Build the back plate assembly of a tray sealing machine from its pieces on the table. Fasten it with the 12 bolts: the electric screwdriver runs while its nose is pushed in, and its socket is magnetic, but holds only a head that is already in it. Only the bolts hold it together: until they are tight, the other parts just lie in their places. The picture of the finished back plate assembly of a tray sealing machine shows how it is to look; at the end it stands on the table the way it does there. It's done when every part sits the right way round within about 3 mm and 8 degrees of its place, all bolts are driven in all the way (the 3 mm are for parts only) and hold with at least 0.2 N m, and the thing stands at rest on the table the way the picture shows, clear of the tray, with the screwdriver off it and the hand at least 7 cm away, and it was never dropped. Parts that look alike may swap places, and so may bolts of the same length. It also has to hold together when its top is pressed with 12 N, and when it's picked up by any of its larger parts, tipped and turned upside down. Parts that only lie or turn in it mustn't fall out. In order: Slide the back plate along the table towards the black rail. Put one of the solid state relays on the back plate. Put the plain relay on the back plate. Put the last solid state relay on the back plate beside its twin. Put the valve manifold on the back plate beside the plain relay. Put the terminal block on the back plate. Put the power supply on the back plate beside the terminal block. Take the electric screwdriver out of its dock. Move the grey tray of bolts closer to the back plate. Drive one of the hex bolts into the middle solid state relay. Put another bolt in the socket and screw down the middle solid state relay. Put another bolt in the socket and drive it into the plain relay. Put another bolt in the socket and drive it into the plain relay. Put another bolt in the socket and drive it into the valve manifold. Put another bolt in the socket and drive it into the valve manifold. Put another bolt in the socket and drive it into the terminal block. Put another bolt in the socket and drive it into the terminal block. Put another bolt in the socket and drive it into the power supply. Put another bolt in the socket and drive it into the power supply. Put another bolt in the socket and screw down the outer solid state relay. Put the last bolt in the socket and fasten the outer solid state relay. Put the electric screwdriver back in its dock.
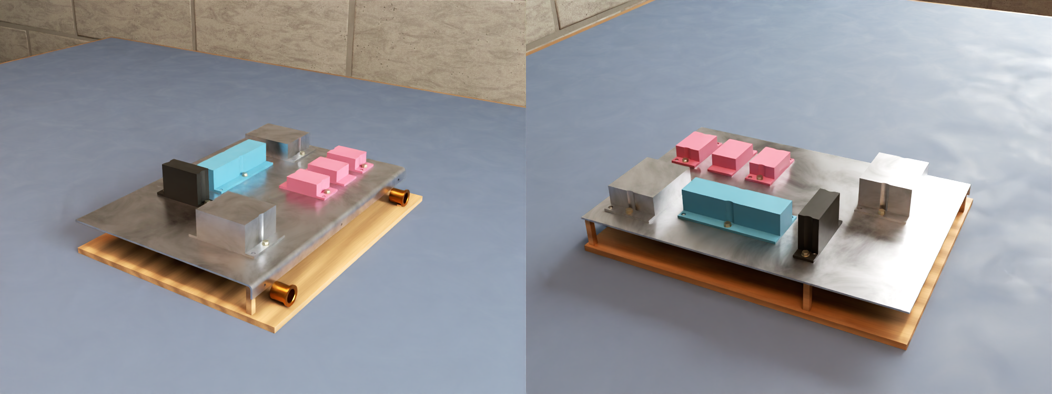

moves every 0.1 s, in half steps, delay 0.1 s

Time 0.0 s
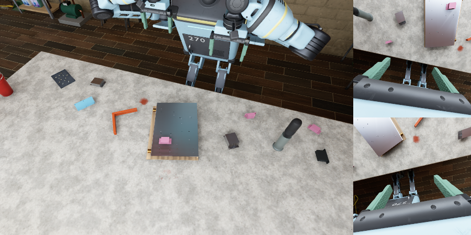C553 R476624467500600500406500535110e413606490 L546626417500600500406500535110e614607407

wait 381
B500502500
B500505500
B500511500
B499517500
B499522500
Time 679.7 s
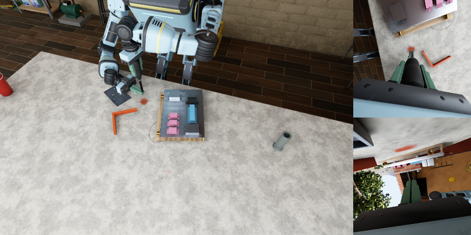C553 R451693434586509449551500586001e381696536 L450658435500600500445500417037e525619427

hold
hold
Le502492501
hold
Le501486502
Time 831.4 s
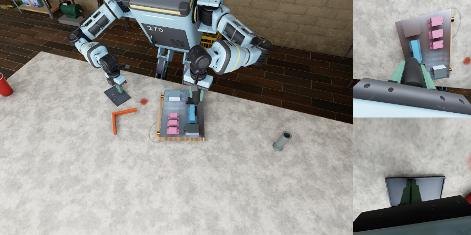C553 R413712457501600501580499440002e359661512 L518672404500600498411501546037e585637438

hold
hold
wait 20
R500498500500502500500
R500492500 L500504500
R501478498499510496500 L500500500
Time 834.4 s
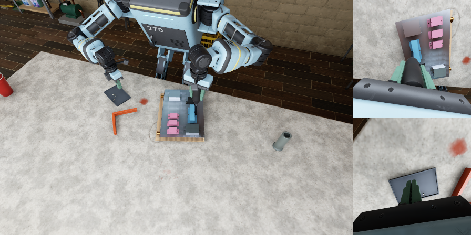C553 R414702456510600498559492420002e357660513 L519670404500600499411500546037e586635438

R510436494501574473500 L504458501e501472498
R510438494505574472500e490492516 L502458501e499466498
R508436494508572471500 L493460504e495464497
R510434492508570469500 L479466509e487466493
R509436496513570466500 L467480514
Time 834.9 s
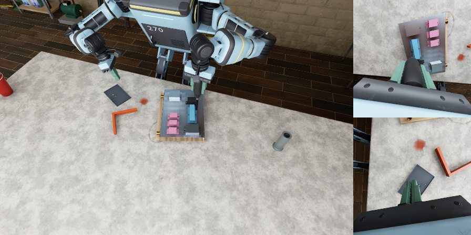C553 R417684455529595486491488401002e353658518 L519659405499600499411500546037e586627438

R507434496516570465500 L458484518e474478487
R510438494518568463500 L453490523e471472486
R512438493520566462500 L448490524
R519450491525564459500 L446494525
R527458482525562459500 L446490525
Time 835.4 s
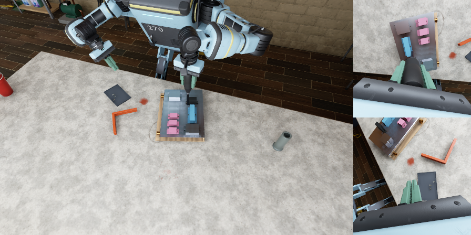C553 R419667453547585475433516428002e351656521 L507656410500600499411500546037e578621434

R539472477528560458500 L448492525
R549480472531558454500 L448490525e458484485
R554490467533556453500e520524480 L448490524e459470489
R555494465535554453500 L451490522e461470492
R552496466535550453500e526530486 L451490520
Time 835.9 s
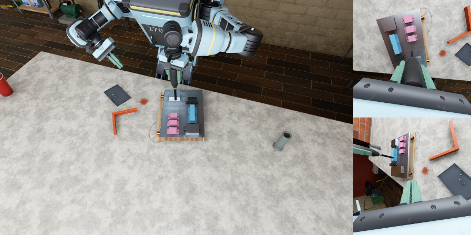C553 R431659446563570466423561483002e355660517 L493654417500600499411500546037e567617429

R549508470538548452500 L453496523e457488491
R542518476541546449500 L451492522
R531524483541542449500 L447488521
R521542491545538448500 L448496524
R514546493545536446500 L451490522
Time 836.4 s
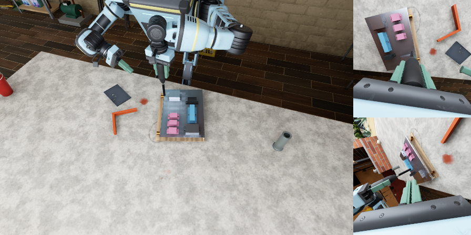C553 R443662439575552459463584539002e362671517 L479652423500600499411500546037e554613427

R512552495545534446500 L451488522
R511556497547530446500 L450490524
R511558497550526445500 L450490524
R510556494550524445500 L450488524e449484505
R507556496550520445500e534550534 L448490524
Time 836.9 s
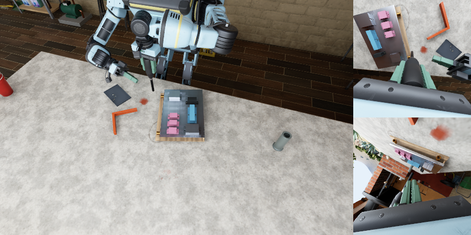C553 R446677437583531454521560577002e370686529 L465650429500600499411500546037e540611426

R507554496547516446500 L449492522
R508544494541514455500 L456494519
R514544495534510464500 L467512514
R512528493521506477500 L477514508
R513518491512504487500 L488518505
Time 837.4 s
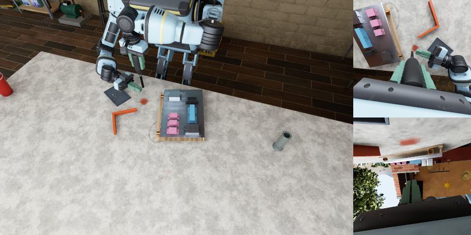C553 R449690436586511450549508587002e380697536 L452650434500600499411500546037e528609428

R510508492 L495516503
R507502498 L500510500
R504500499 L500504500
hold
R500500500
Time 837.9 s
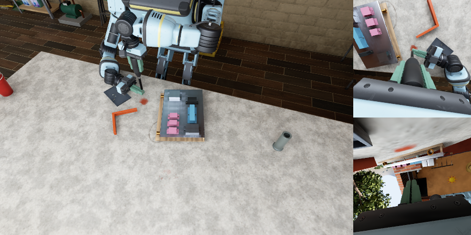C553 R451693434586509449551500586002e383699536 L451654435499600499411500546037e527611428

hold
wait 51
L502502501
L502512501
L502516501
R500498500 L502514501
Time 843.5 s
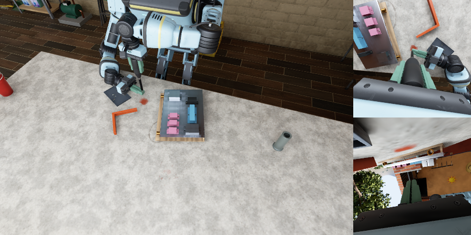C553 R451693434586509449551500586002e383699536 L451656435499600499411500546037e527612428

L500510500
L498504501
L498502501
L501500504
L503500503500500500500
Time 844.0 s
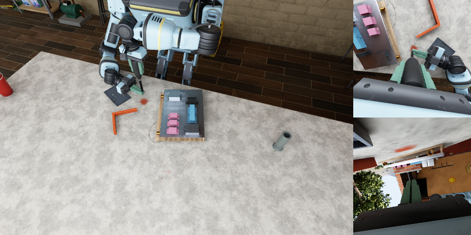C553 R451693434586509449551500586002e383699536 L451657435500600499411500546037e527613427

L504500499
L503500497
L502500494
L497500495
L496500499
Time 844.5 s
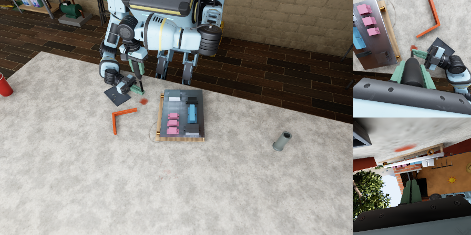C553 R451693434585509449551500586002e383699536 L451657435499600500411499546037e528613427

L495500503
L498500506
L503500505
L506500502
hold
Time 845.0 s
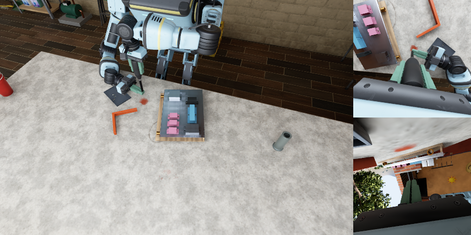C553 R451693434586509449551500586002e383699536 L451657435500600499411500546037e527613427

L501500498
L499500498501494498500
L498500499501484498500
L500500500498466499500
L500500500500444500500
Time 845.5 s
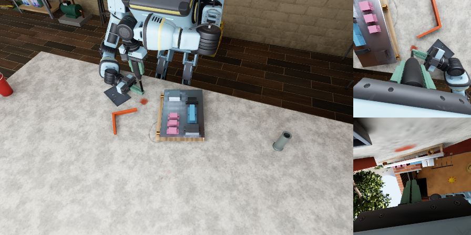C553 R451693434586509449551500586002e383698536 L451658435500600499407500538037e527613427

L500500500500430500500
L500498500500426500500
L498498501500424500500
L498500499500422500500
L498500499500424500500
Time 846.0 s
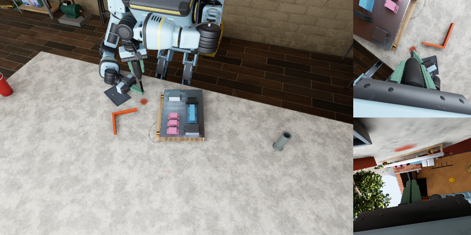C553 R451693434586509449551500586001e383699536 L450658435500600499404500471037e527612428

L500500500500426500500
L500500500500430500500
L499500502500442500500
L499500502500456500500
L500500500500478500500
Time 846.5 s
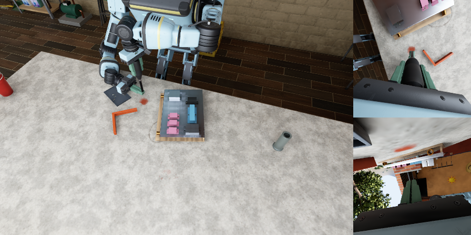C553 R451693434586509449551500586002e383699536 L450658435501600500440500420037e527610428

L500500500
hold
L500500500500500500500
Le486584490
Re502500501
R500502500501500498500 Le497530497
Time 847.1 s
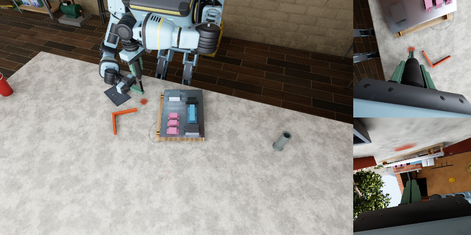C553 R451693434586509449551501586001e382700535 L450658435501600499444500417037e525617427

Re506490502 L500494500
hold
hold
hold
hold
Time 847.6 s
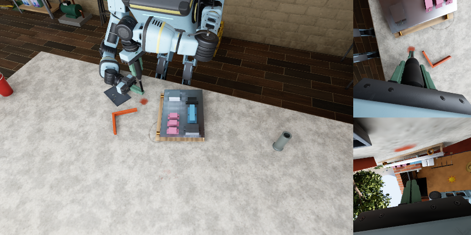C553 R451693434586509449551500586001e383698536 L450658435501600500445500417037e525620427

hold
R500498500
hold
R500500500500500500514
R500500500500500500509
Le504492501
Re502502501
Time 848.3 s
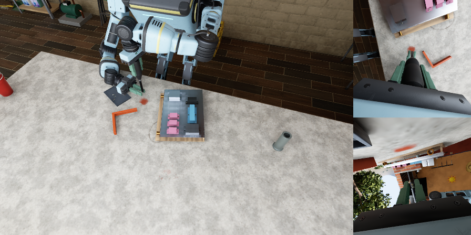C553 R451693434586509449551500586010e383698536 L450658435501600500445500417037e525620427

Le502492501
Le504486501
Re496502499 L500492500
R499502502 Le500494500
R495498503 L500492500
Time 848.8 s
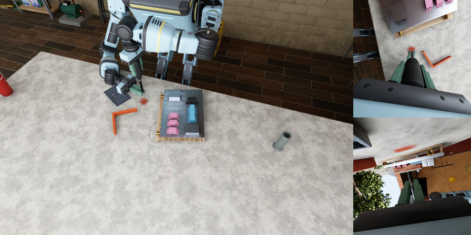C553 R451693434586509449551500586010e383698536 L450658435501600500444500417037e525618427

R488496505 L501482498
R480502511501500502500 L508482492e508486500
R473502516502498507500 L519478482e523472500
R465504516504498516500 L533482467e537474500
R459510516507498529500e448466503 L546490452
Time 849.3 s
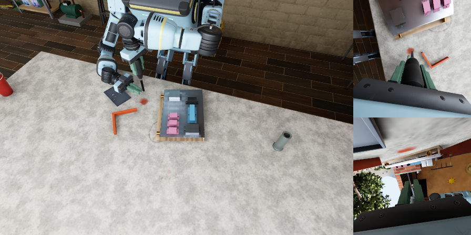C553 R446693437586513450550501586010e380697538 L453654432501600500444500417037e528614427

R457518515511496538500 L559502441e557502495
R453522512514494547500e435456479 L567506435
R448512507515492554500 L568496431e565498498
R449526513519492555500 L570514432
R444512508516492556500 L564498430
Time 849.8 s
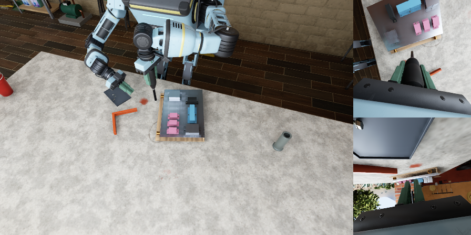C553 R433698440574552458544510589010e365685535 L470655415501600500445500417037e543615426

R444520514521490555500 L564508432
R444518514521488555500 L564506430
R444518514521486553500 L562504430
R444516514524486552500 L564504430
R444512514524486552500 L564504432
